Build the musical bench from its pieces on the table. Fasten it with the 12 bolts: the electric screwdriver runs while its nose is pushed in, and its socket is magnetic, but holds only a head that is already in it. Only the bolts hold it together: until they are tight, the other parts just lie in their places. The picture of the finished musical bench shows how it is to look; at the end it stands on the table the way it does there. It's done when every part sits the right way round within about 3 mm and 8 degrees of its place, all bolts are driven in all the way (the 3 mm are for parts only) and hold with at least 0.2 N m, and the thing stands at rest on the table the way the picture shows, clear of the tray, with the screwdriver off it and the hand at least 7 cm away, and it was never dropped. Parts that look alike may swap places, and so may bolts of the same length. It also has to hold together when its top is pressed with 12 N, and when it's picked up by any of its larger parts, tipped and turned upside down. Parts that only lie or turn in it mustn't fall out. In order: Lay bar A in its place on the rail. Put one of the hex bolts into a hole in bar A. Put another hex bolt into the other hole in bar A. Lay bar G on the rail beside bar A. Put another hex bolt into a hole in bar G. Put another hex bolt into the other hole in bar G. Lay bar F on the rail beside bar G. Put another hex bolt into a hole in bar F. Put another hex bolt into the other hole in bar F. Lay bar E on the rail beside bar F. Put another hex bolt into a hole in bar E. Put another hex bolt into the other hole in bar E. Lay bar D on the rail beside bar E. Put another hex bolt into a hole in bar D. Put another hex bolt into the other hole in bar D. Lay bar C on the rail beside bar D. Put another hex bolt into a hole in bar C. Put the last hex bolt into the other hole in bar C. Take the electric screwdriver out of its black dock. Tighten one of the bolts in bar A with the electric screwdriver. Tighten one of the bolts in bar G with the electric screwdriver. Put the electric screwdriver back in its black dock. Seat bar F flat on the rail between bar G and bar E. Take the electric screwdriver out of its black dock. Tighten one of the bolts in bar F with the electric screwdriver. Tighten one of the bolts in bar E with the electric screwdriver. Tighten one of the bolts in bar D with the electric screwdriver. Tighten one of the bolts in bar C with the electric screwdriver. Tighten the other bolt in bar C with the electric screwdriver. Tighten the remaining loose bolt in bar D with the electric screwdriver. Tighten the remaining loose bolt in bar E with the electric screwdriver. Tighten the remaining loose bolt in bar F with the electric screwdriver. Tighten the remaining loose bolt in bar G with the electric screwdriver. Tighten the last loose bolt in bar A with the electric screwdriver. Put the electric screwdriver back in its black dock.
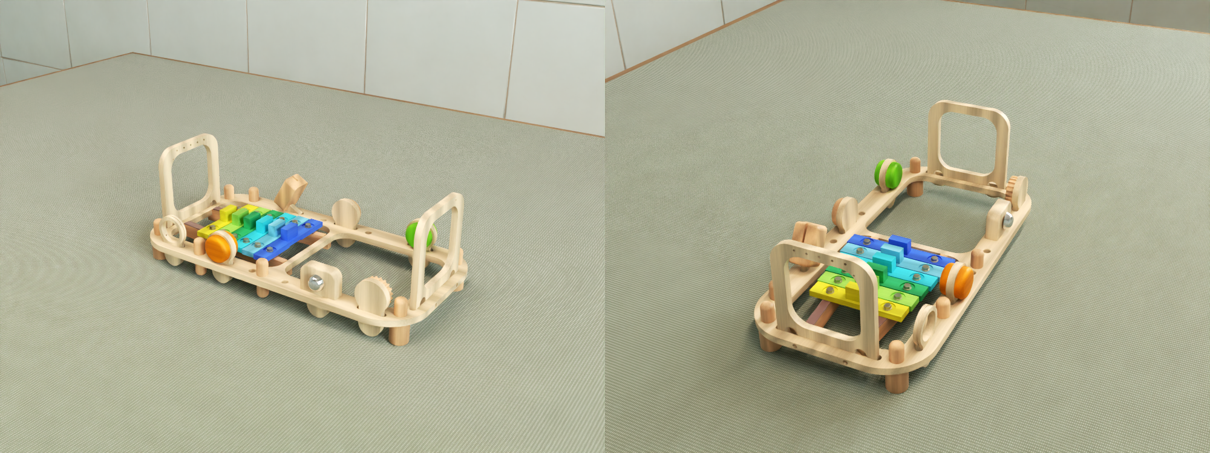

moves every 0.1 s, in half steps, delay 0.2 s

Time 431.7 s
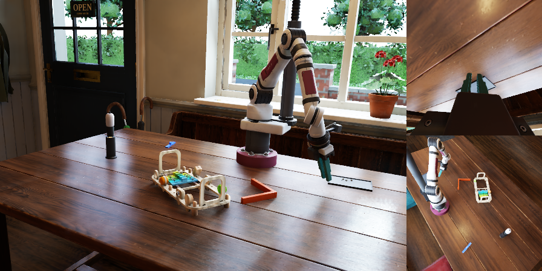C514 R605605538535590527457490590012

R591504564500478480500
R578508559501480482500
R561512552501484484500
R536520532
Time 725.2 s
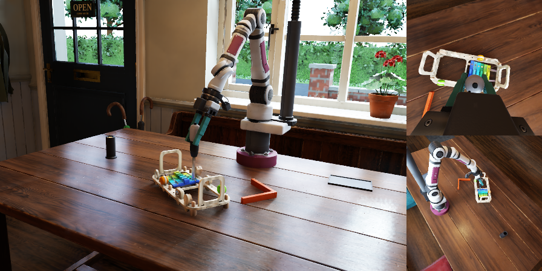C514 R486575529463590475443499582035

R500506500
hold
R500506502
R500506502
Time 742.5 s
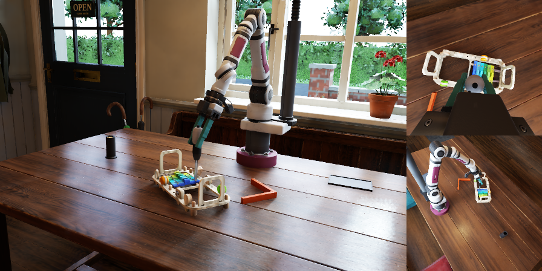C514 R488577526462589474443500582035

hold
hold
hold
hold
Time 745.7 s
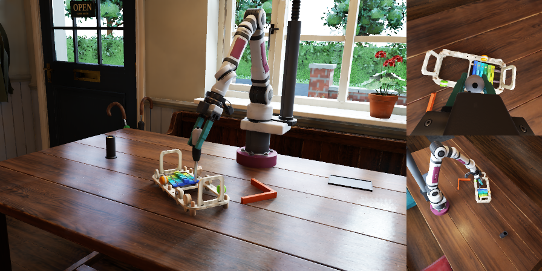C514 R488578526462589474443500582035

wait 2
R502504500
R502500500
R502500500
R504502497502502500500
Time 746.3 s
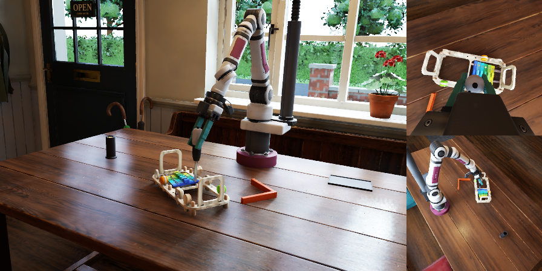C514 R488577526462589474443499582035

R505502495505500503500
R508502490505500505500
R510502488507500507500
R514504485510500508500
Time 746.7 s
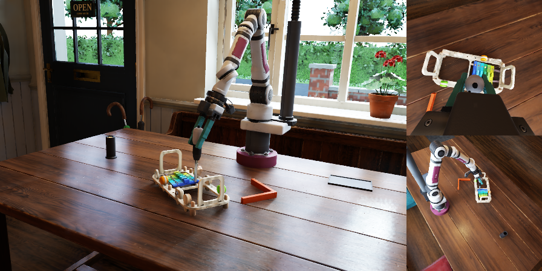C514 R488577525460588476443496582035

R515504483510500510500
R517504481512500512500
R518506478512498512500
R518506478512498512500
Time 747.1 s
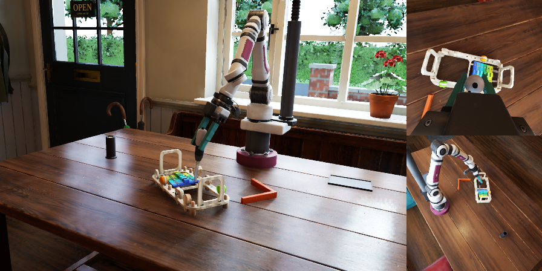C514 R491577522452586486445483582035

R519506480512498512500
R517506481510498512500
R517506483508498511500
R515508485508498511500
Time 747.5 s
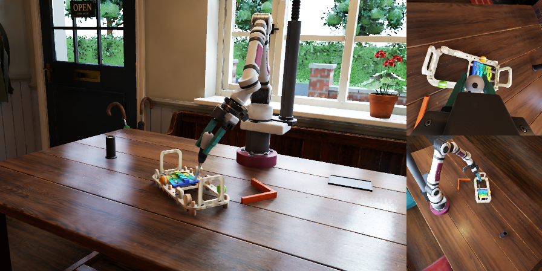C514 R495578519442581496448467579035

R512506490508498509500
R509506492505500505500
R499494496500500500500
R484476499493500493500
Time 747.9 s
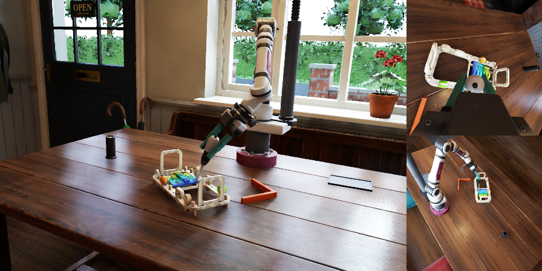C514 R498579516435576502451456575035

R464466501487500484500
R445472502482500479500
R433482502479500475500
R429488503477500474500
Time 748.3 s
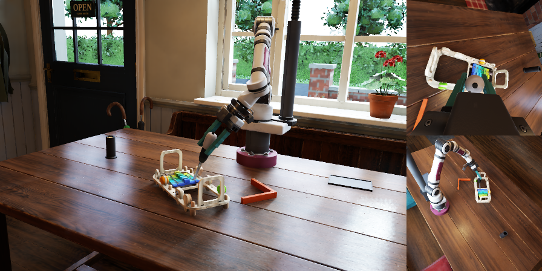C514 R493575516441581497448465578035

R433492502477500476500
R442496503480500479500
R452500503483502485500
R464502503488502488500
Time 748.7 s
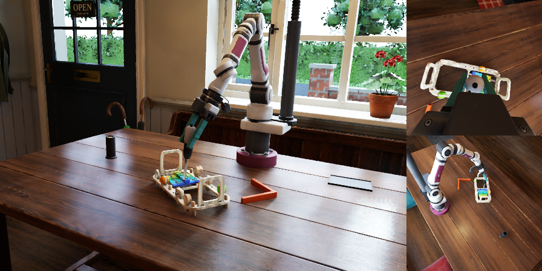C514 R478573516457589483443489582035

R478502502493500493500
hold
hold
hold
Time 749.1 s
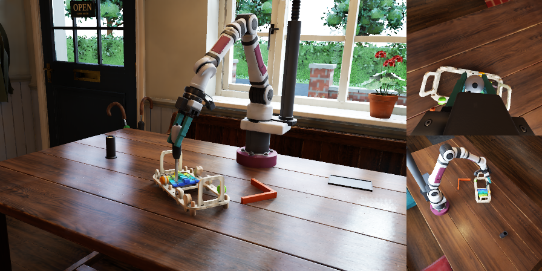C514 R471573516464590475443500582035

hold
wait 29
R502502502502500500500
R505504503504500499500
R507504503
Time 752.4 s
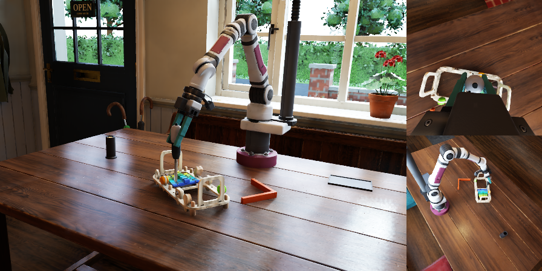C514 R471573516464590476443500582035

R506502501
R504502499
R502504500
R502504500
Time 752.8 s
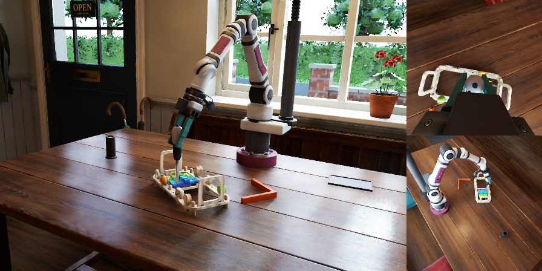C514 R473574517464590477444498582035

R500504500
R500504500
R500506502
R500508500
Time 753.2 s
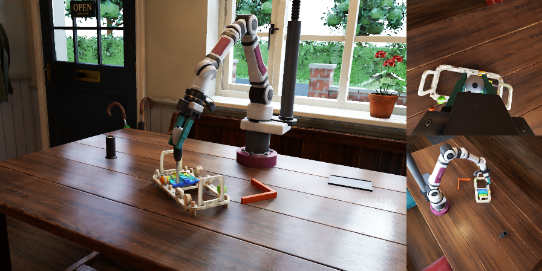C514 R473575517464591477443498582035

hold
R500506500
hold
hold
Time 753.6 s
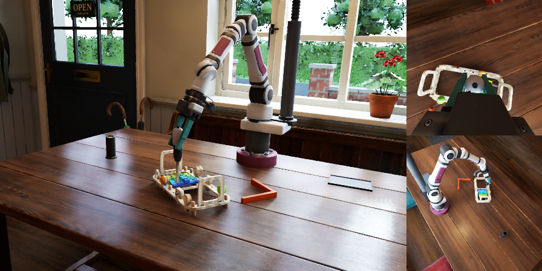C514 R473576517464590477443498582035

R500506500
hold
hold
hold
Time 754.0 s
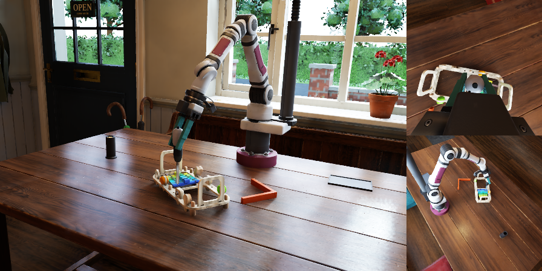C514 R473576517464591477443498582035

hold
hold
hold
hold
hold
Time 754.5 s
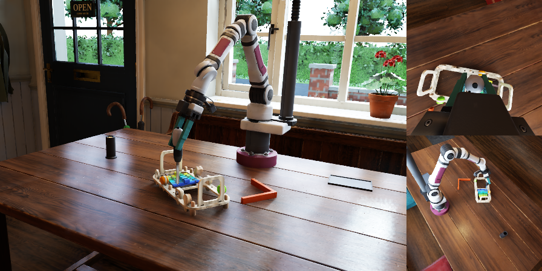C514 R473576517464591477443498582035

hold
hold
hold
hold
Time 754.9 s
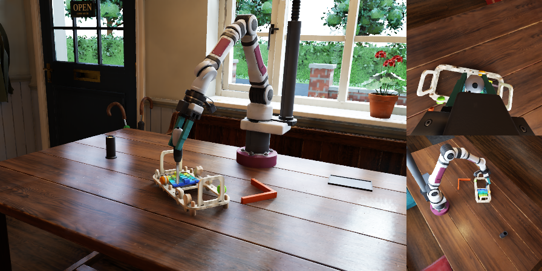C514 R473576517464591477443498582035

hold
R500506500
hold
hold
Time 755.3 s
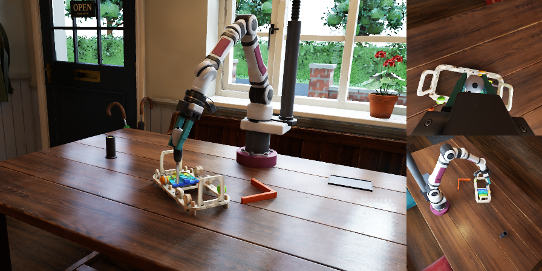C514 R473576517464591477443498582035

R500506500
hold
R500506500
hold
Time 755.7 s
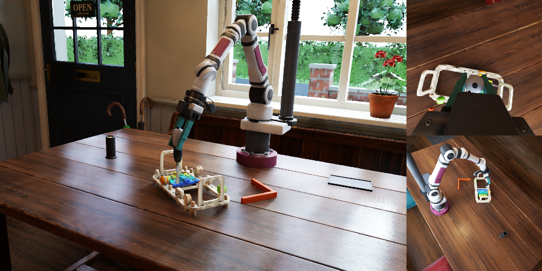C514 R473576517464591477443498582035

R500508500
hold
hold
hold
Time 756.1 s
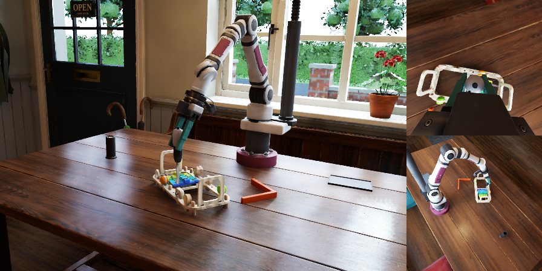C514 R473577517464591477443498582035

hold
hold
hold
hold
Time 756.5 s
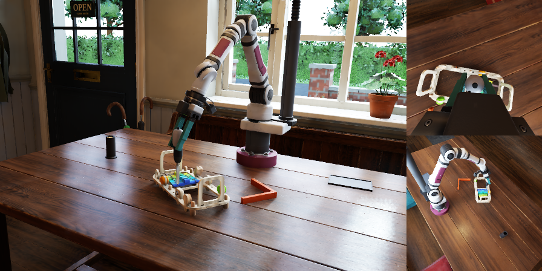C514 R473576517464591477443498582035

hold
hold
hold
R500506500
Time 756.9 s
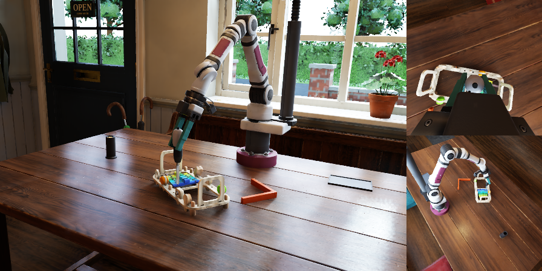C514 R473577517464590477443498582035

hold
R500508500
R500508500
hold
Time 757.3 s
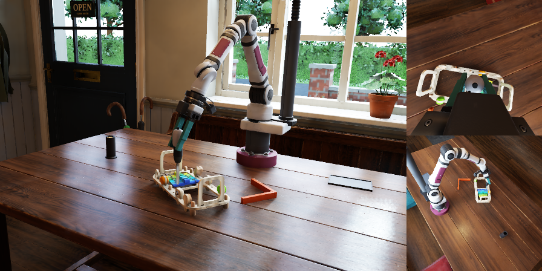C514 R473577517464591477443498582035

hold
R500508500
R500508500
hold
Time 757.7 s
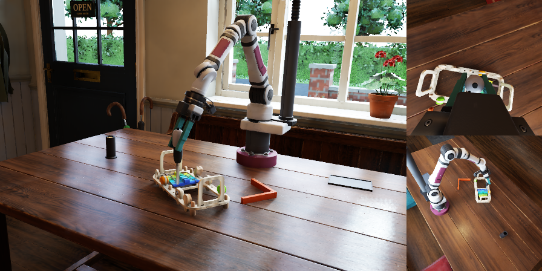C514 R473577517464591477443498582035

hold
hold
R500508502
hold
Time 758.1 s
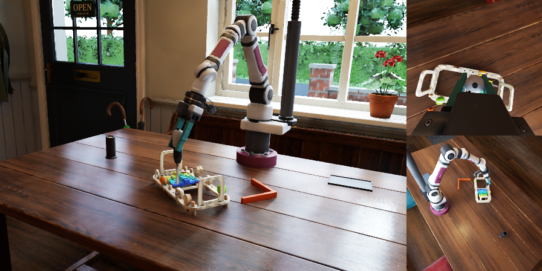C514 R473577517464591477443498582035

R500508500
hold
hold
hold
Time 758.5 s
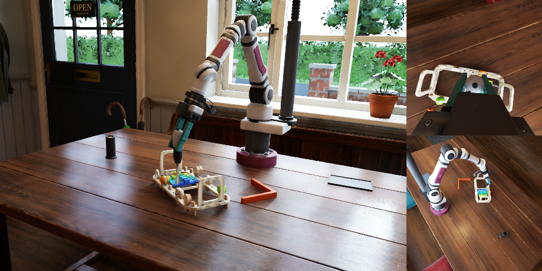C514 R473577517464591477443498582035

hold
hold
hold
hold
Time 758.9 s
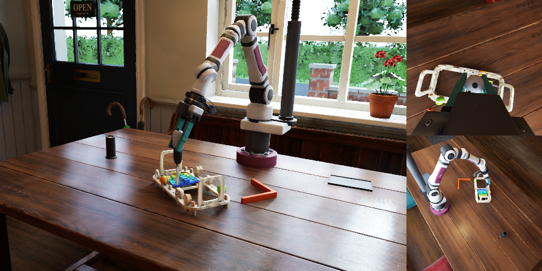C514 R473577517464590477443498582035

hold
hold
hold
hold
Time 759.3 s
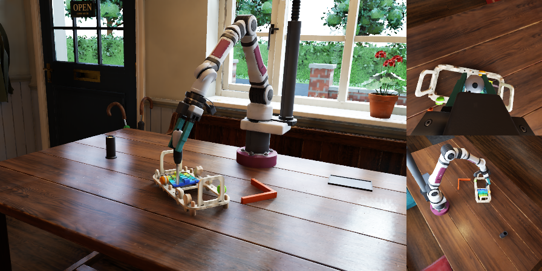C514 R473577517464591477443498582035

hold
hold
hold
hold
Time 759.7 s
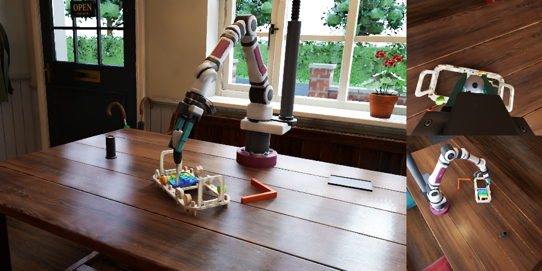C514 R473577517464591477443498582035

R500504500
R500500500
R502500500
R504500497500500502500
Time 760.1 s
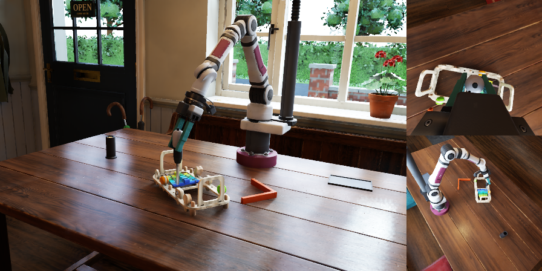C514 R473577517464591477443498582035

R506502491505500503500
R508502486507500505500
R512502486508500509500
R514502485508500511500
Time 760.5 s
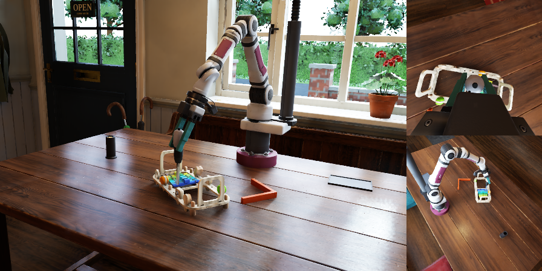C514 R474577515461590482444492582035

R515504481510500510500
R516504479510500512500
R516504479510498512500
R516506479510498512500
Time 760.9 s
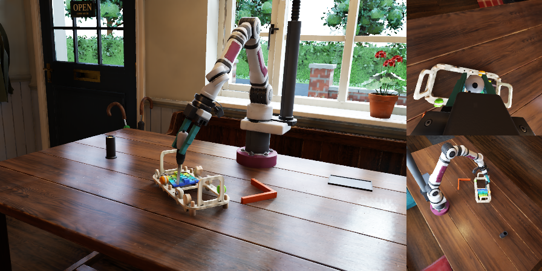C514 R477577512452587491446478581035

R517506481511500514500
R517508483510500512500
R515508485510498510500
R516506487508498509500
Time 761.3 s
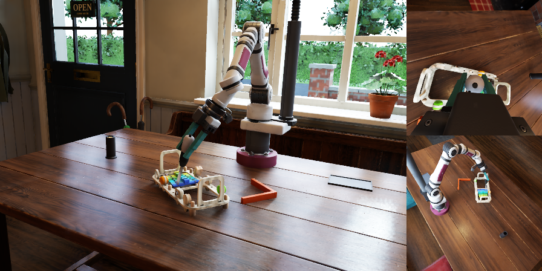C514 R480578509443582500449465578035

R512506490505500507500
R509504494505500503500
R500492502498500498500
R488476512490500490500
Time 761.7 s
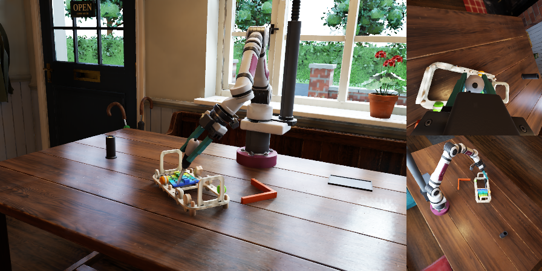C514 R483580507436577505451454574035

R478472524483500483500
R471478530478500480500
R470486534477500476500
R468490536475500476500
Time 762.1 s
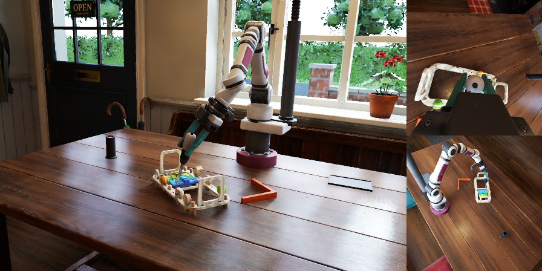C514 R479576510443582497448467578035

R470494534478500478500
R471496532480500479500
R478496522485500485500
R485494515488500490500
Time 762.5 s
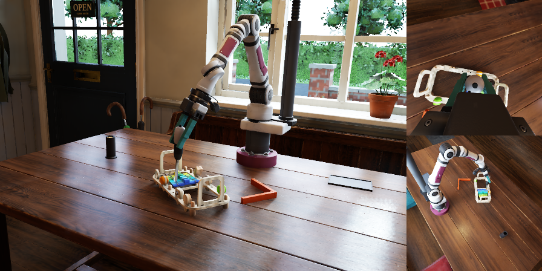C514 R473574517458589482444490582035

R494496509
hold
hold
hold
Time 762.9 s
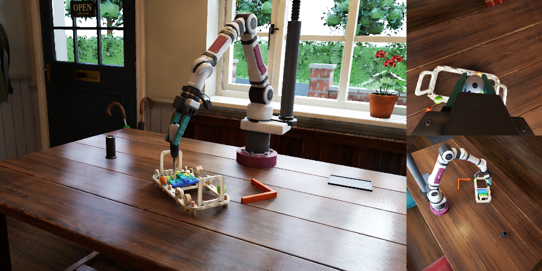C514 R470573520464590475443500582035

hold
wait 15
R502500502498502498500
R503502504495504497500
R503502504
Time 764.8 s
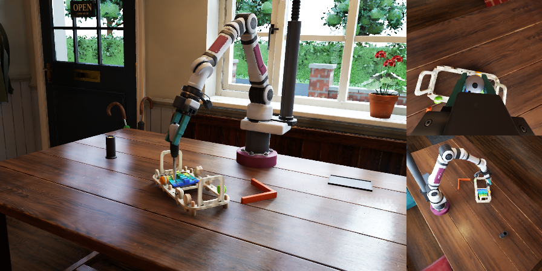C514 R470573520464590475444500583035

R503502504
R503502506
R501502506
R501502504
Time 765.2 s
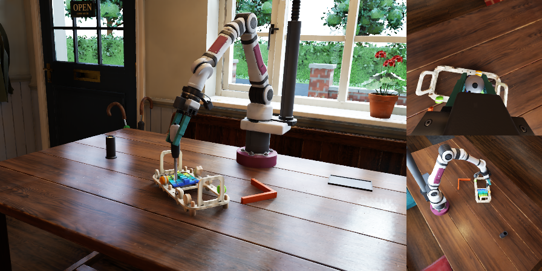C514 R471574521465590474445502583035

R501502504
R501502504
R500504502
R500504500
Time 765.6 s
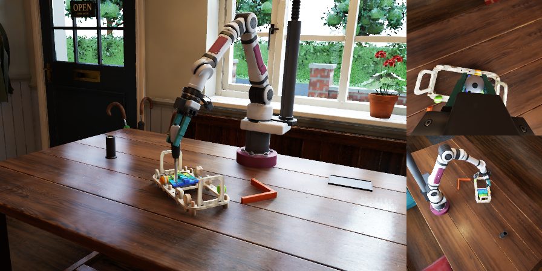C514 R471575522465590474445502583035

R500504500
R500504500
R500506500
hold
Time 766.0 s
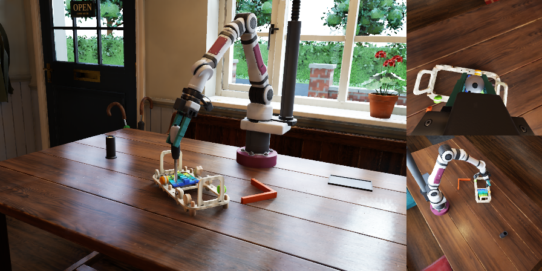C514 R471575522465590474445502583035

R500506502
R500508502
hold
hold
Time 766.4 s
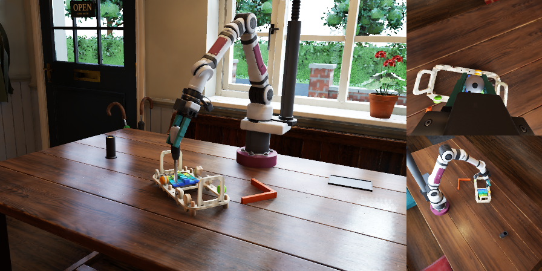C514 R471576522465590474445503583035

R500506500500500500500
hold
hold
hold
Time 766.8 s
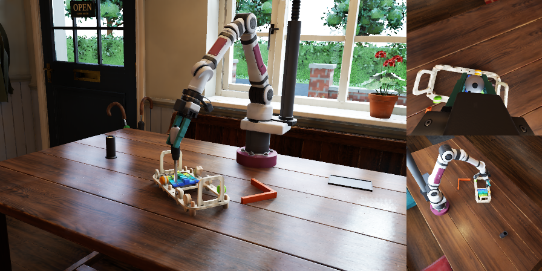C514 R471576522465590474445503583035

hold
hold
hold
hold
